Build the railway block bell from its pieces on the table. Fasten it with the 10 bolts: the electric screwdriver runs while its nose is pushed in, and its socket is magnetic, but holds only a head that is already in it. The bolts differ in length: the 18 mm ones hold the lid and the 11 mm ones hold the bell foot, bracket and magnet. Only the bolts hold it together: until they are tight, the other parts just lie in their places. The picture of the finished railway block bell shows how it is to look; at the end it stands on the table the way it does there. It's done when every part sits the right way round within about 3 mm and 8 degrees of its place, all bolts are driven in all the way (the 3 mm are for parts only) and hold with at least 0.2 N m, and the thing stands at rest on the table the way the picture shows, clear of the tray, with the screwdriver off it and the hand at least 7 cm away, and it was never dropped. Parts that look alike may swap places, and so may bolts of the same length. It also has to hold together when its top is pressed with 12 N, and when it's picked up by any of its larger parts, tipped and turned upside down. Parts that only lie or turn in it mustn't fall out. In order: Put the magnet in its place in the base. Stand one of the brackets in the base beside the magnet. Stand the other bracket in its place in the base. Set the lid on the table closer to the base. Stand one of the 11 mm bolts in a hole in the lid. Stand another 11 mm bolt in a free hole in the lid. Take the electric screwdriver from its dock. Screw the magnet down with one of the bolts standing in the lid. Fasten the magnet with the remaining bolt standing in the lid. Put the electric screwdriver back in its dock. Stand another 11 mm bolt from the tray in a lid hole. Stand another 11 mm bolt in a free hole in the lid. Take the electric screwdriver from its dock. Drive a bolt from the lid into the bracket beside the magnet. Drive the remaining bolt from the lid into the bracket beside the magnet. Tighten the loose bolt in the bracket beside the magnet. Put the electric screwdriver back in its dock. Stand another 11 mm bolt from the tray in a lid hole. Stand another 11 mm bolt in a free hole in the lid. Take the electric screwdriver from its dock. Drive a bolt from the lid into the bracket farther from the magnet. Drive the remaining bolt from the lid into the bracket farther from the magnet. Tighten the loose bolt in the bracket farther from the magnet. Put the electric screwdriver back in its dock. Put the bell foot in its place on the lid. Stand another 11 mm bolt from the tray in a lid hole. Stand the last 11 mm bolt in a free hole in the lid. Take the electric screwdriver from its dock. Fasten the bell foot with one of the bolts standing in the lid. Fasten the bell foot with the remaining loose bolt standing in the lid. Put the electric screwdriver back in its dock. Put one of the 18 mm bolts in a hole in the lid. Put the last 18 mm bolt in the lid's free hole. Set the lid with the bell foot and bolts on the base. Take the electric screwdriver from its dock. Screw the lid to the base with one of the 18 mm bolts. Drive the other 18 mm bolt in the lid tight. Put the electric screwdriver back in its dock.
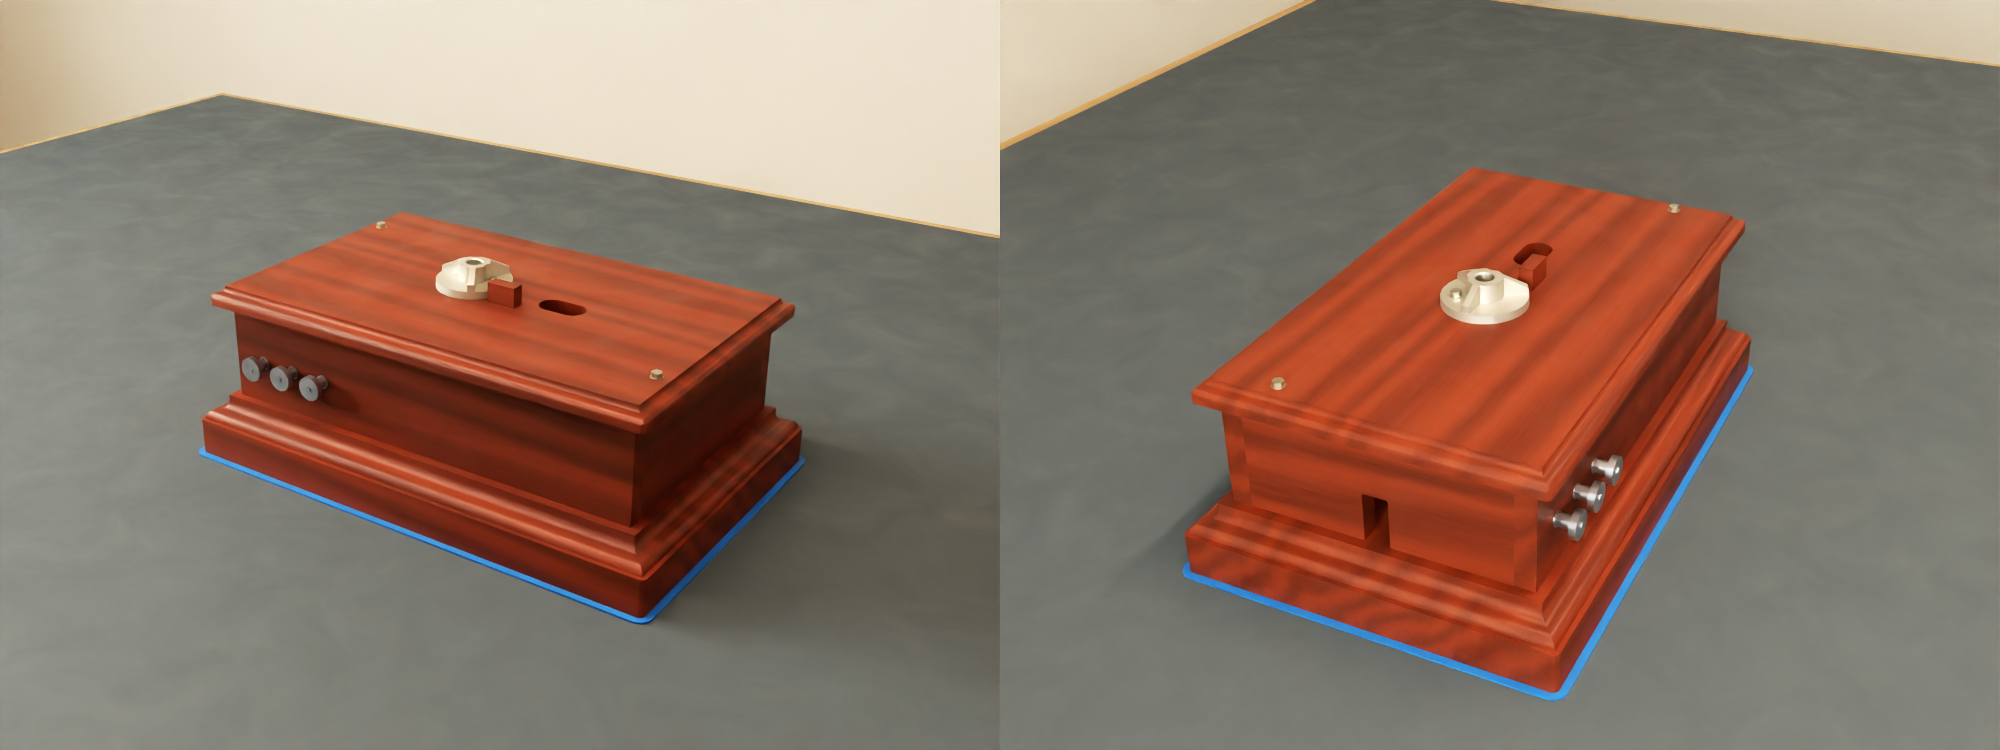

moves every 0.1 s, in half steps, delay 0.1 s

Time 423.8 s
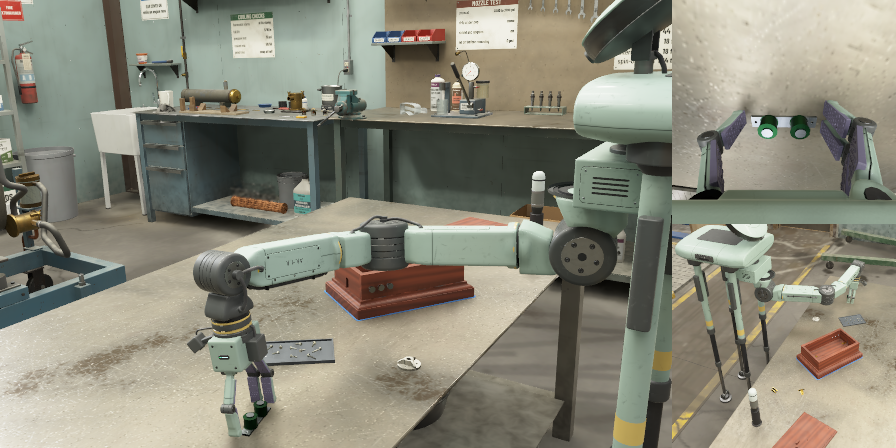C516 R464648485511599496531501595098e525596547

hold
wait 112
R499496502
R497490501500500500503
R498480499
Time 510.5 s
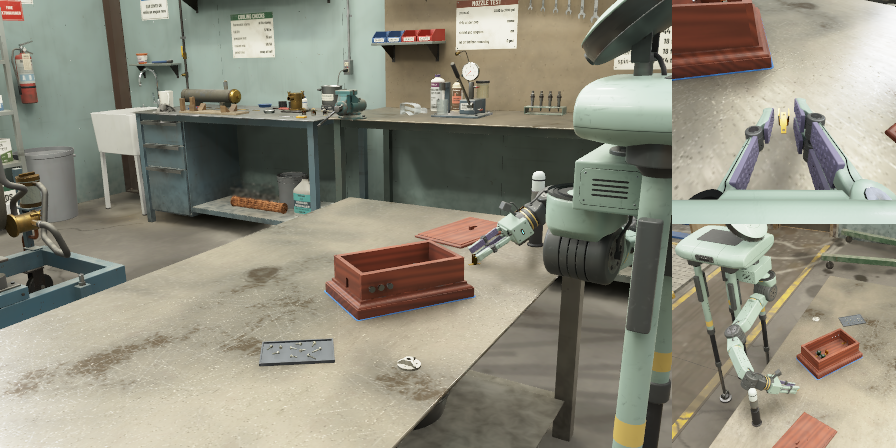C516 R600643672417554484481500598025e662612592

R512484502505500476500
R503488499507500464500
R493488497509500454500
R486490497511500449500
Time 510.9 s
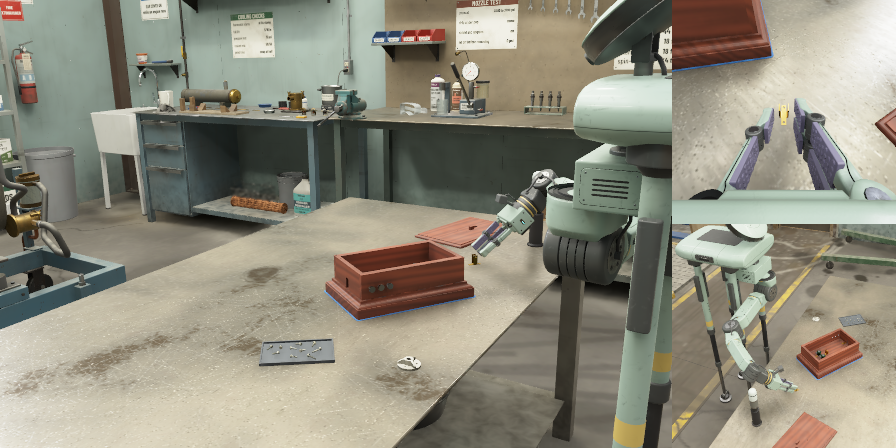C516 R601640672434574487481500598025e664601593

R486492497510500446500
R486490497510500446500
R484490498510498446500
R485490499509498448500
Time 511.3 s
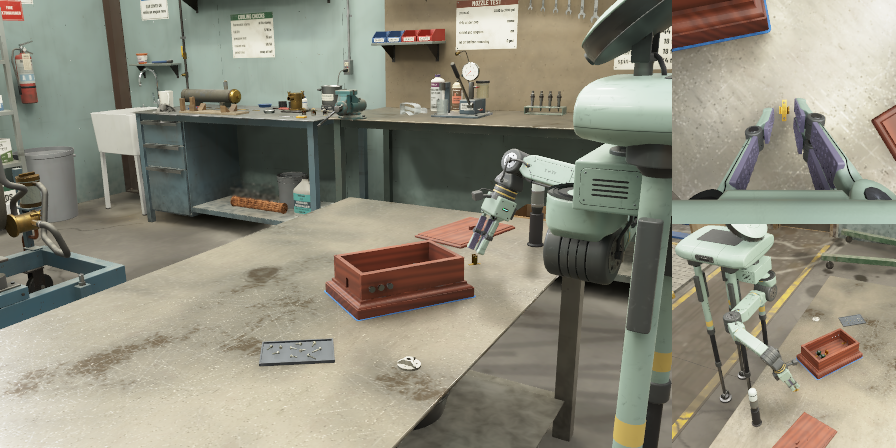C516 R598638671463593493481500598025e662589595

R485492499510500452500
R490494498509500461500
R493498497507500471500
R496504499504500484500
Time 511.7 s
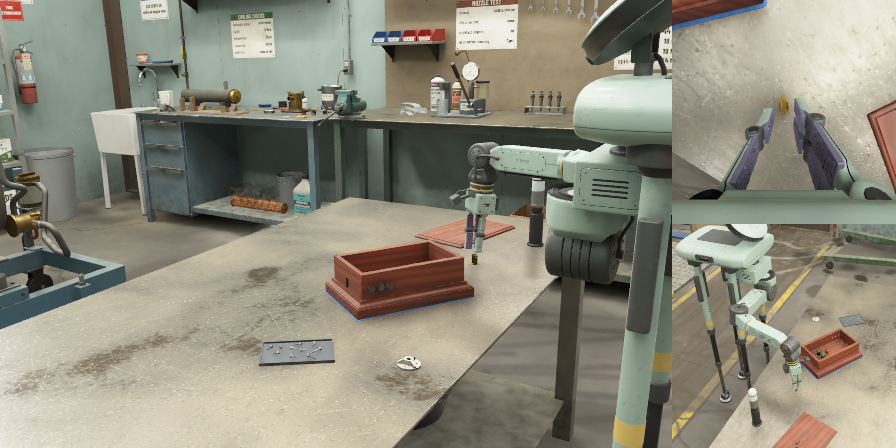C516 R595637671495600499480500598025e653577599

R498508499500500494500
R499508502499500497500
R498506499
R500504500
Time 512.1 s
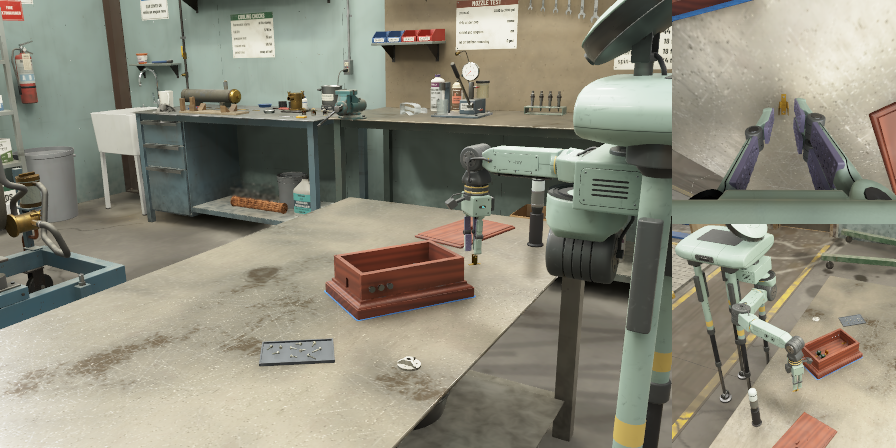C516 R595638671500600500480500598025e650575600

hold
R500500500
hold
hold
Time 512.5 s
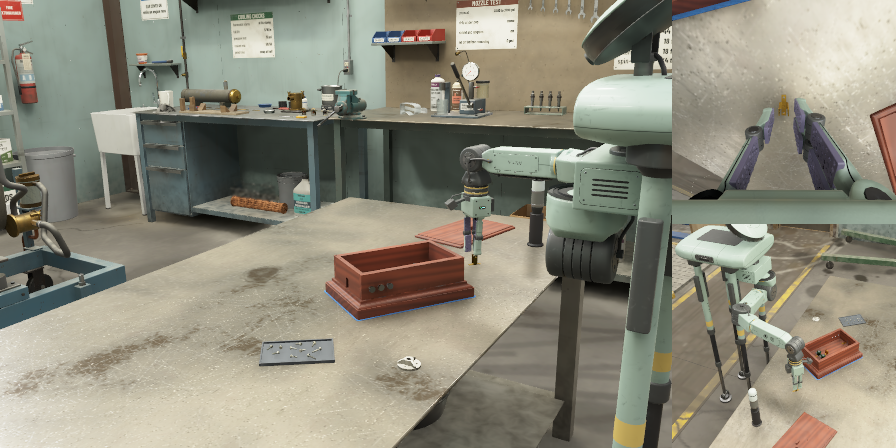C516 R595639671500600500480500598025e650576600

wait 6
R500502500
R500508500
R500516500500502500500
R501522498
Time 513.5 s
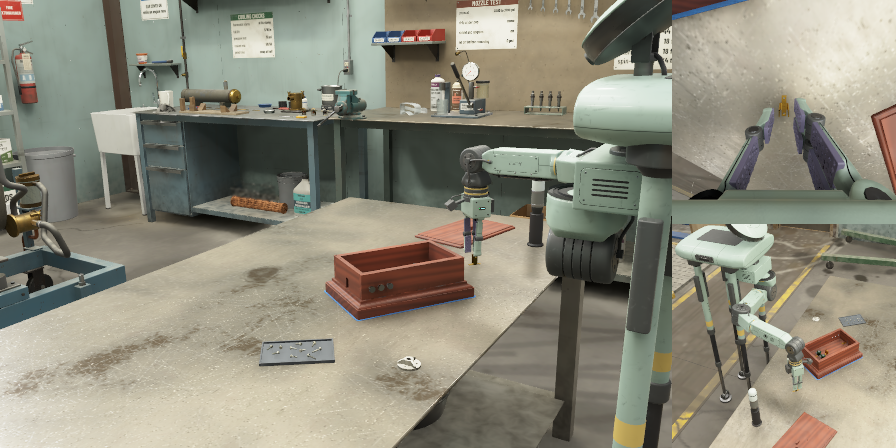C516 R595640671500600500481500598025e651576600

R501522498
R502516501
R501508503
R500502500
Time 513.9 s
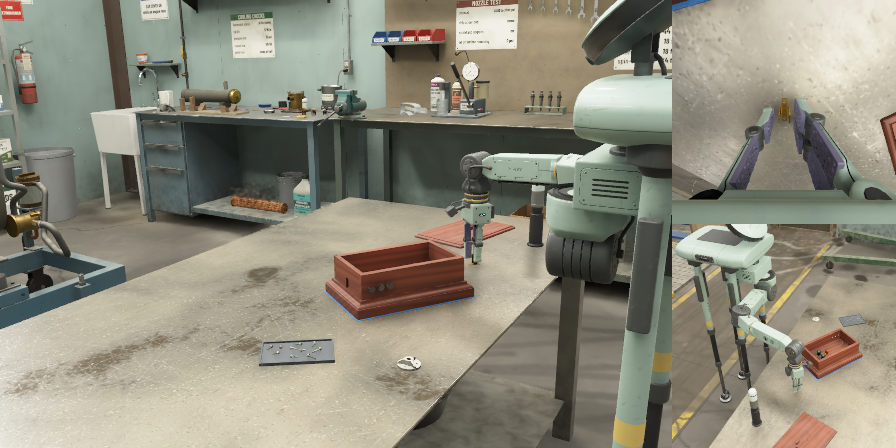C516 R595644671500600500481500598025e651578600

hold
R500500500
R500500500500500500475
hold
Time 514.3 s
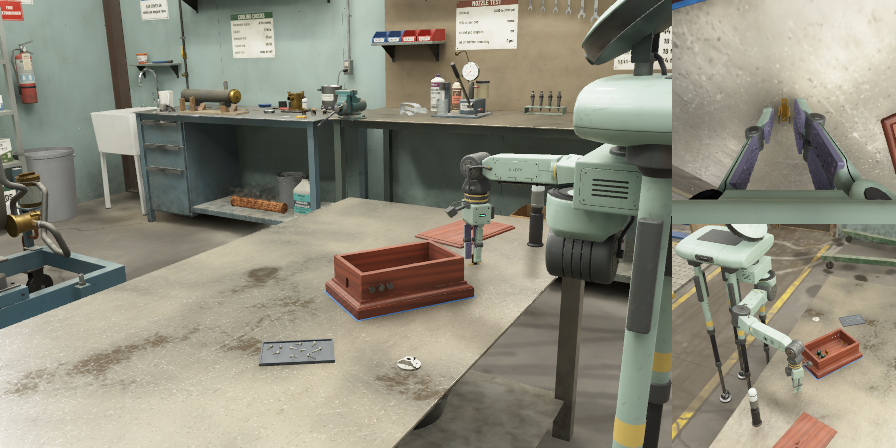C516 R595644671500600500481500598025e651578600

R500500500
hold
hold
hold
